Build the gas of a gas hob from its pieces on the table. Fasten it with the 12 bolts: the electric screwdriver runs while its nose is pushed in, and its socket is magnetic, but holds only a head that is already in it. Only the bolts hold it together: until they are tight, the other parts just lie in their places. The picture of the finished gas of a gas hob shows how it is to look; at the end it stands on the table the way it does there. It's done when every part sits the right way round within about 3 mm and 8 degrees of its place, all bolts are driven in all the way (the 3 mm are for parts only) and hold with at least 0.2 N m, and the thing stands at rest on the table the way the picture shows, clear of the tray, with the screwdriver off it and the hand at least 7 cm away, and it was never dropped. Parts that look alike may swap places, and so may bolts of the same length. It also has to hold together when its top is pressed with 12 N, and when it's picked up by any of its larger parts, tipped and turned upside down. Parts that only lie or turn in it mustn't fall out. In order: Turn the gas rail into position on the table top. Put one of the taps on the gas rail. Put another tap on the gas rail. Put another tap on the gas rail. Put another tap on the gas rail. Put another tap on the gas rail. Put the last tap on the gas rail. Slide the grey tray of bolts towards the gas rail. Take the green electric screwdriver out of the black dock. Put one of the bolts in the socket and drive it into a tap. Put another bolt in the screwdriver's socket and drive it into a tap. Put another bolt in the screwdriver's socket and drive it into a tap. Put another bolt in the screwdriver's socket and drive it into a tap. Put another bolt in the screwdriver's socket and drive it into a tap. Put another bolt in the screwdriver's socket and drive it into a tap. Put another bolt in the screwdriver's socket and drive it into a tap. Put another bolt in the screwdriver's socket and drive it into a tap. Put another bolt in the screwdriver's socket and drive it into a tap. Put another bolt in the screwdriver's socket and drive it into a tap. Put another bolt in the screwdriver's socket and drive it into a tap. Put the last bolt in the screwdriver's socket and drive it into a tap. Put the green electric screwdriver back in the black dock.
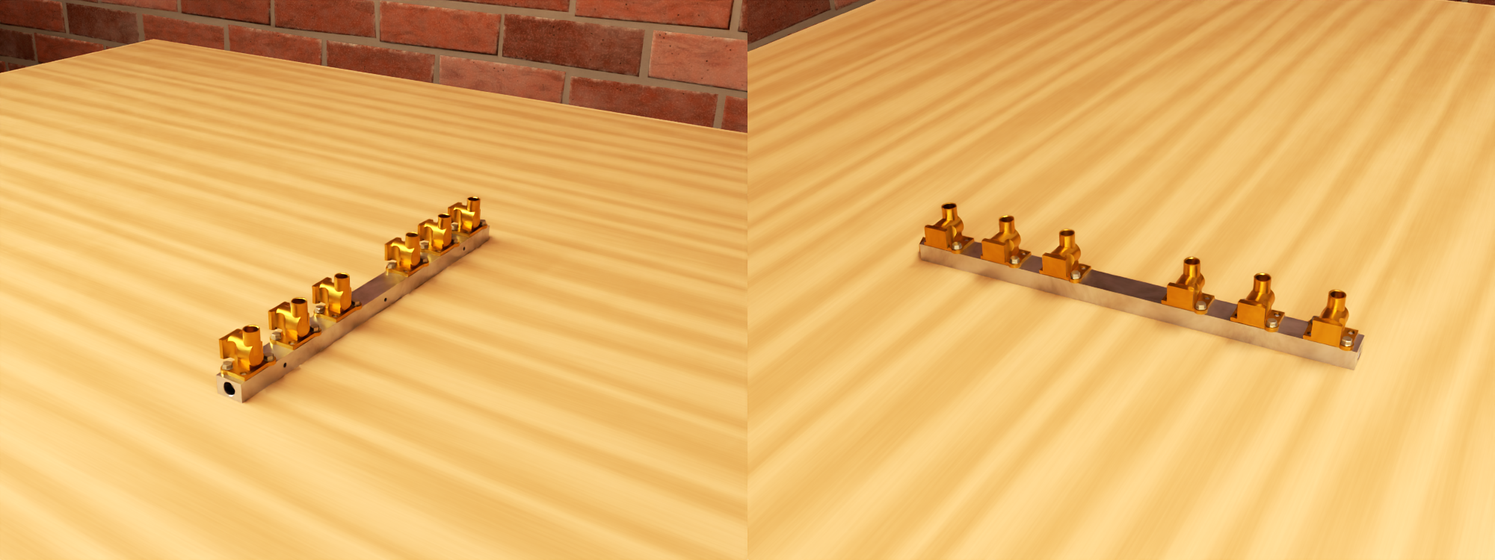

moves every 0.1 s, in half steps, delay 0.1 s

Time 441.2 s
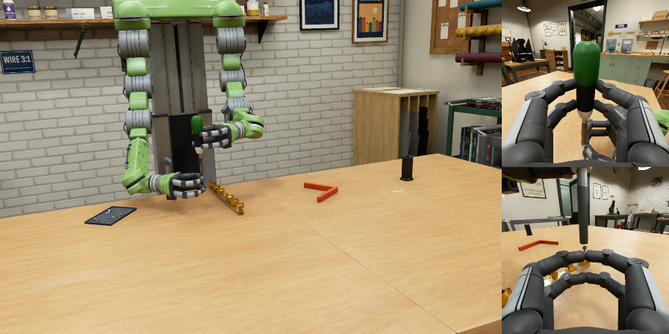C515 R459598584595500468468499405000t518494630i518507630m482505630r482494630e391557669 L458562585435501424424501565022t518519645i518481645m482481645r482519646e484553708

R499490502 Li499544471m499544471r499456473
R499492502 Li499544471m499544471r499456473
R499492502 Li499544471m499544471r499456473
R502492501 Li499544471m499544471r499456473
Lt500470484i499544471r499456473
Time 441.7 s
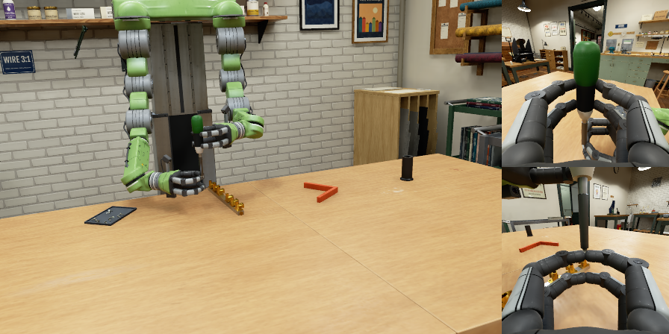C515 R459597584595500468468499405000t518493630i518507630m482505630r482494630e391557670 L458562585435500424424501565022t518519645i518481645m482481645r482519646e484553708

R500496504 Li499544471r499456473
R498496506 Li499544471r499456473
R497496503 Li499544471m499544471r499456473
Li499544471m499544471r499456473
R498496499 Li499544471m499544471r499456473
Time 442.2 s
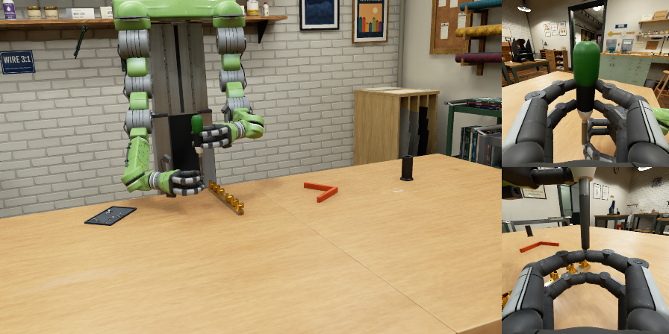C515 R459596585595500468468499405000t518493630i518507630m482505630r482494630e391557671 L458562585435500424424501565022t518519645i518481645m482481645r482519646e484553708

R501496498 Li499544471m499544471r499456473
R504496501 Li499544471m499544471r499456473
Li499544471m499544470r499456473
Li499544471r499456473
R499496502 Li499544471m499544471r499456473
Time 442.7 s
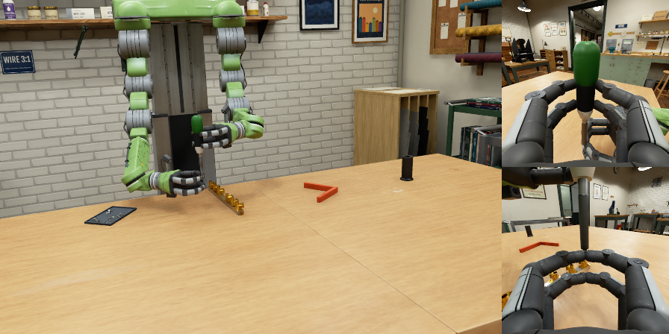C515 R459596584595500468468499405000t518493630i518507630m482505630r482494630e391557670 L458562585435500424424501565022t518519645i518481645m482481645r482519646e484553708

Li499544471m499544471r499456473
Li499544471m499544471r499456473
Rt500504497 Li499544471m499544471r499456473
Li499544471m499544471r499456473
Li499544471m499544471r499456473
Li499544471m499544471r499456473
Li499544471m499544471r499456473
Li499544471m499544471r499456473
Rt500505496i500492495m500490494r500510495 Li499544471m499544471r499456473
R499494502t500511492i500484488m500482487r500518488 Li499544471m499544471r499456473
R499490502t500517486i500475479m500474477r500526478 Li499544471m499544471r499456473
R499488502t500518485i500474477m500472475r500527476 Li499544471m499544471r499456473
R502486501t500519484i500473476r500528476 Li499544471m499544471r499456473
Ri500473477m500472476 Li499544471m499544471r499456473
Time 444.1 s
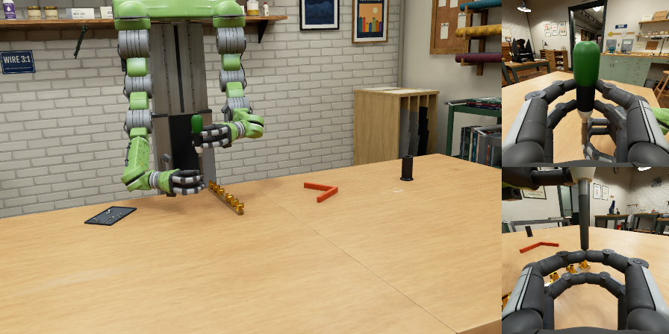C515 R459596584595500468468500405000t518494630i518507630m482505630r482495629e391557671 L458561585435500424424501565022t518519645i518481645m482481645r482519646e484553708

Li499544471m499544471r499456473
R499496502 Li499544471m499544471r499456473
Rt501519484 Li499544471m499544471r499456473
R499498502t501516487i500475479m500471475r500528476 Li499544471m499544471r499456473
R499500504 Li499544471m499544471r499456473
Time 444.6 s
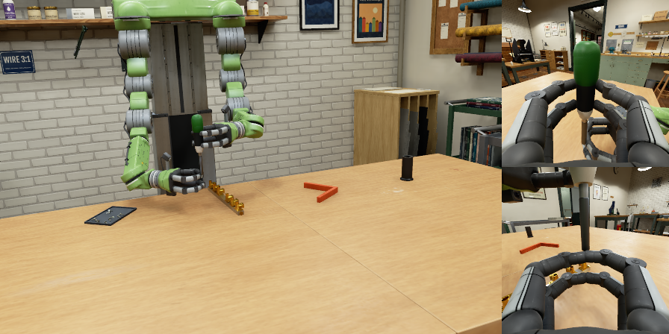C515 R459595584595500468468499405000t518497628i518504628m482505630r482495630e391557671 L458561585435500424424501565022t518519645i518481645m482481645r482519646e484553708

R499502504t501516487 Li499544471m499544471r499456473
R499502504r500529475 Li499544471m499544471r499456473
Rt501517486 Li499544471m499544471r499456473
Li499544471m499544471r499456473
Rt500517486 Li499544471m499544471r499456473
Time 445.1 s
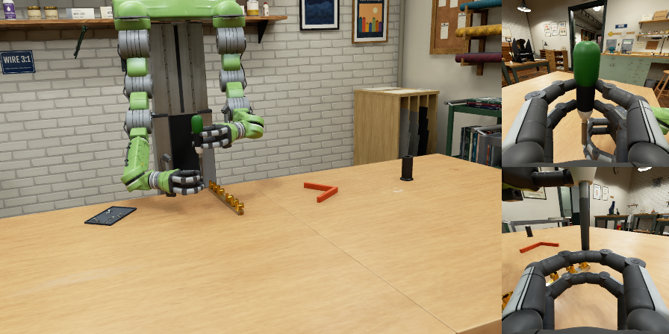C515 R459596585595500468468499405000t518497629i518504629m482505630r482495630e391557671 L458562585435500424424501565022t518519645i518481645m482481645r482519646e484553708

Ri500474477 Li499544471m499544471r499456473
Li499544471m499544471r499456473
Ri500475478r500528476 Li499544471m499544471r499456473
Rm500472475 Li499544471m499544471r499456473
Rm500472476 Li499544471m499544471r499456473
Rt500516486 Li499544471m499544471r499456473
Rt500511490i500481484m500479482r500521483 Li499544471m499544471r499456473
Rt500499498i500496495m500495494r500505494 Li499544471m499544471r499456473
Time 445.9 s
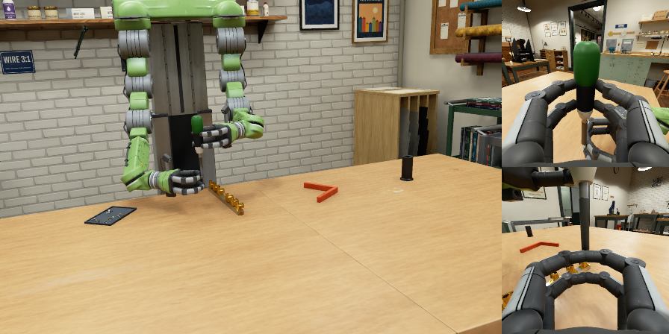C515 R459596585595500468468499405000t518497629i518504629m482505630r482495630e391557671 L458562585435500424424501565022t518519645i518481645m482481645r482519646e484553708

Rt500489501i500510501m500509500r500491500 Li499544471m499544471r499456473
Rt500488502i500512502m500511501r500489501 Li499544471m499544471r499456473
Li499544471m499544471r499456473
Ri500507502 Li499544471m499544471r499456473
Ri500503500 Li499544471m499544471r499456473
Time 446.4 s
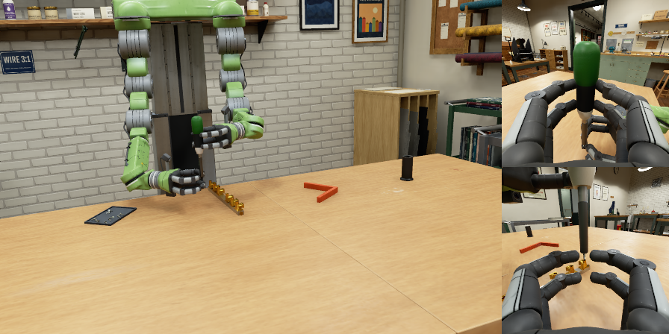C515 R459596584595500468468499405014t518485631i518514631m482515631r482486630e391557671 L458562585435501424424501565022t518519645i518481645m482481645r482519646e484553708

Ri500501500 Li499544471m499544471r499456473
Li499544471m499544471r499456473
R499500502t500499500i500501500m500502500r500498500 Li499544471m499544471r499456473
R497510503t500493500i500507500m500507500r500493500 Li499544471m499544471r499456473
R493520506t500498500i500502500m500502500r500498500 Li499544471m499544471r499456473
R493524508t500494500i500506500m500506500r500494500 Li499544471m499544471r499456473
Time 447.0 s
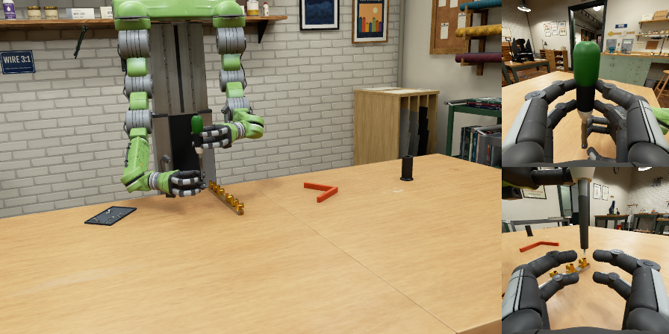C515 R458597585595500468468499405023t518480631i518519631m482519631r482481630e391557670 L458562585435501424424501565022t518519645i518481645m482481645r482519646e484553708

R493520506t500492500i500508500m500508500r500492500 Li499544471m499544471r499456473
Rt500492500 Li499544471m499544471r499456473
R499502504 Li499544471m499544471r499456473
Li499544471m499544471r499456473
Rr500499500 Li499544471m499544471r499456473
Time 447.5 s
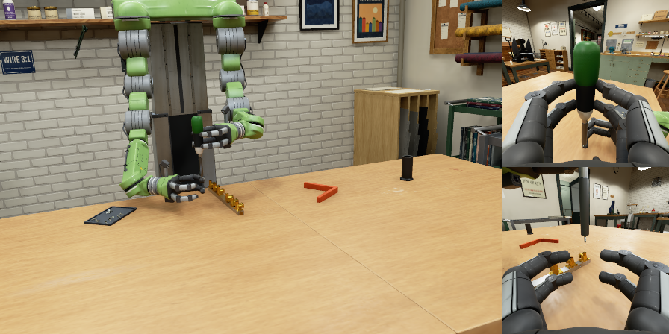C515 R457601585595500468468499405039t518472631i518528631m482528631r482473631e390557669 L458562585435501424424501565022t518519645i518481645m482481645r482519646e484553708

Li499544471m499544471r499456473
Li499544471m499544471r499456473
Li499544471m499544471r499456473
Li499544471m499544471r499456473
Li499544471m499544471r499456473
Li499544471m499544471r499456473
Li499544471m499544471r499456473
Li499544471m499544471r499456473
Li499544471m499544471r499456473
Li499544471m499544471r499456473
Li499544471m499544471r499456473
Li499544471m499544471r499456473
R494498504 L501500509500502500500i499544471m499544471r499456473
R484498507 L502502522502506501500i499544471m499544471r499456473
R475498510 L506504541502510501500i499544471m499544471r499456473
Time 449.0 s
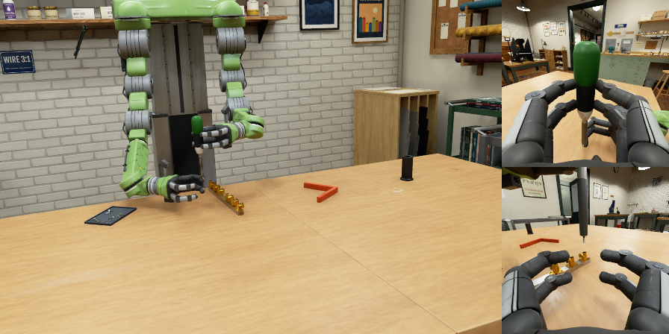C515 R456601586595500468468499405040t518472631i518528631m482528631r482472631e390557669 L458562586434501425425500566022t518519645i518481645m482481645r482519646e484553709

R472500511t500501500i500499500m500499500r500501500 L507506559503514503500i499544471m499544471r499456473
R470500510503500503500t500502500 L507508571503518503500i499544471m499544471r499456473
R467500507506502511500t500501500 L506508578503520503500i499544471m499544471r499456473
R455498506513502522500 L507510582505522504500i499544471m499544471r499456473
R438496506521502534500t500506497i500490496m500490496r500510496 L510512585505522504500i499544471m499544471r499456473
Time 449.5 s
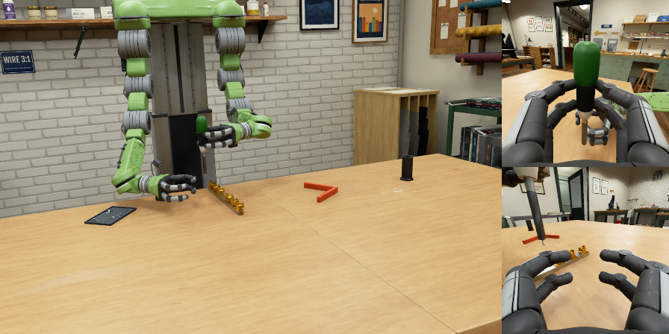C515 R448602587594506468468501405038t518473631i518527631m482527631r482473631e388558673 L460565603424502435435497576022t518519645i518481645m482481645r482519646e485555716

R422496506526502544500t500511495i500482492m500482492r500518492 L510512583505524504500i499544471m499544471r499456473
R412498505529502552500t500518491i500474485m500474485r500526485 L509512583505524504500i499544471m499544471r499456472
R406502504531504557500t500514494i500480490m500480490r500519490 L510512579503522503500i499544471m499544471r499456472
R403504501533506558500t500513495i500483492m500483492r500516492 L511512577503522503500i499544471m499544471r499456473
R402504503531506557500t500507501i500494502m500490499r500509500 L508518568503520503500t501470484i499544471m499544471r499456473
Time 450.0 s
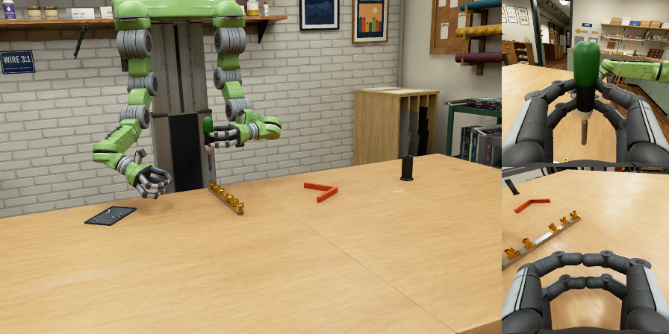C515 R423603589578557474461510408000t518490624i518504620m482506622r482493621e384551680 L462569626412502452452491587022t518519645i518481645m482481645r482519646e484556725

R400502504531506559500t500511497i500488497m500484494r500516494 L506530552503516503500i499544471m499544471r499456472
R400502504530508561500t500510497i500489497m500486495r500514495 L504540534503510503500i499544471m499544471r499456472
R401504500528510560500t500496504i500508507m500506506r500494506 L504544517502506501500i499544471m499544471r499456472
R403504501528510560500 L502538507i499544471m499544471r499456472
R402504503528510560500 L500528504i499544471m499544471r499456472
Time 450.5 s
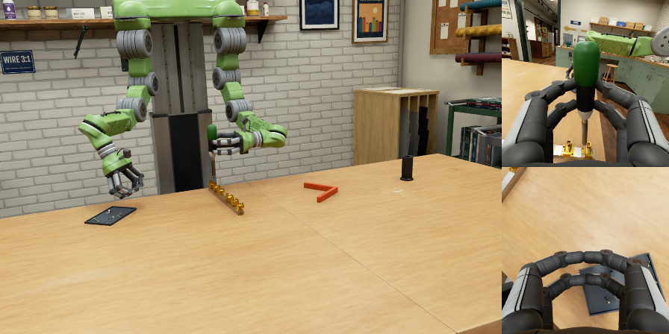C515 R399606589541590486450510414000t518491629i518506627m482507628r482493628e383545675 L464577634409501459459489591022t519519645i518481645m482481645r482519645e484557725

R407502502524510559500 L499516504i499544471m499544471r499456472
R415502503523510556500 Li499544471m499544471r499456472
R434512504519508544500m500501500 Li499544471m499544471r499456472
R458528503512504530500 Li499544471m499544471r499456472
R480536503506502517500 Li499544471m499544471r499456472
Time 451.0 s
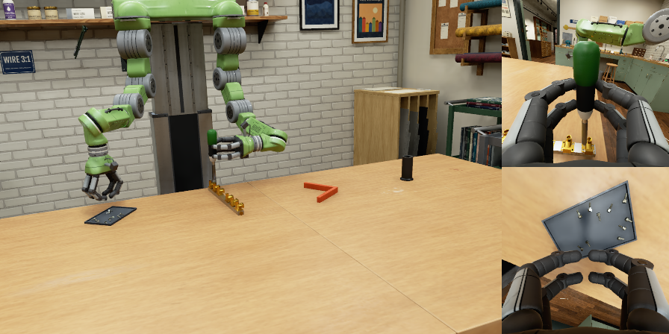C515 R376608590498600504439502421008t518488630i518512631m482512631r482488631e384540665 L463581634409501459459489591022t519519645i518481645m482481645r482519645e485557725

R495532502 Li499544471m499544471r499456472
R501520503 Li499544471m499544471r499456472
Li499544471m499544471r499456472
Li499544471m499544471r499456472
Li499544471m499544471r499456472
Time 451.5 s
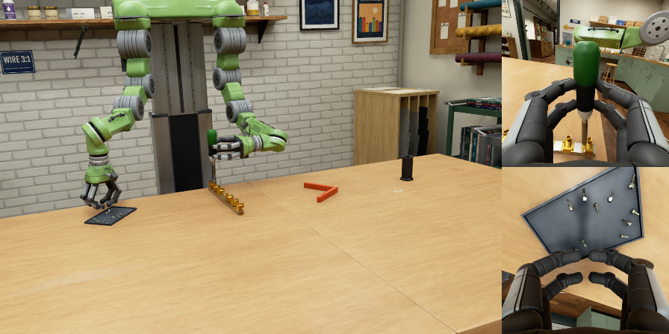C515 R374614590492600506439500421008t518488630i518512631m482512631r482488631e384542663 L463581634409502459459489591022t519519645i518481645m482481645r482519645e485557725

Li499544471m499544471r499456472
Li499544471m499544471r499456472
Lt500470484i499544471m499544471r499456472
Li499544471m499544471r499456472
Li499544471m499544471r499456472
Li499544471m499544471r499456472
Li499544471m499544471r499456472
Li499544471m499544471r499456472
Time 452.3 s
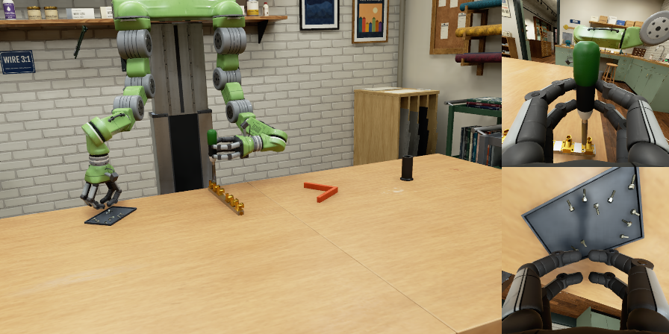C515 R374614590492600506439500421008t518488630i518512631m482512631r482488631e384542663 L463581634409502459459489591022t519519645i518481645m482481645r482519645e485557725

Li499544471m499544471r499456472
Li499544471m499544471r499456472
Li499544471m499544471r499456472
Li499544471m499544471r499456472
Li499544471m499544471r499456472
Li499544471m499544471r499456472
L498498499i499544471m499544471r499456472
L491500496i499544471m499544471r499456472
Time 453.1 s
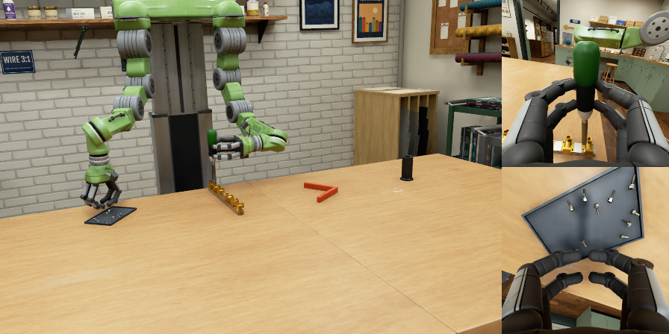C515 R374614590493600506439500421008t518488630i518512631m482512631r482488631e384542663 L463581634409502459459489591022t519519645i518481645m482481645r482519645e485557725

L487506495i499544471m499544471r499456472
L487512495i499544471m499544471
L491512496i499544471m499544471
L496512500i499544471m499544471
L499508504i499544471m499544471
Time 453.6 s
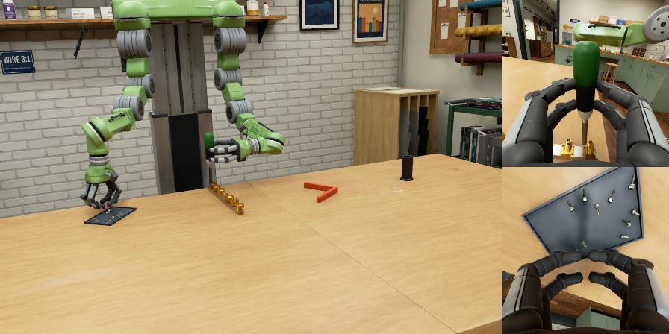C515 R374614590493600506439500421008t518488630i518512631m482512631r482488631e384542663 L460583633409501459459489591022t519519645i518481645m482481645r482519645e485558724

Li499544471m499544471
L499500502m499544471
Lm499544471
Lm499544471
Lm499544471
Lm499544471
Lm499544471
hold
L501496503499500502500
hold
